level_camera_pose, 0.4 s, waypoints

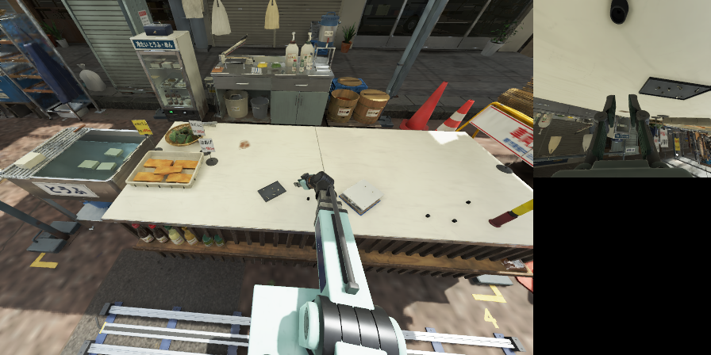R 182 779 655, -33 74 58, -77 15 -62, 21. Base. Head 3 48. Camera 858, 0 75 67, 100 0 0
R545695414467574558423515438021 B500500500 E500500

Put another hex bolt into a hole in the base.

R521702414462553576411502454021
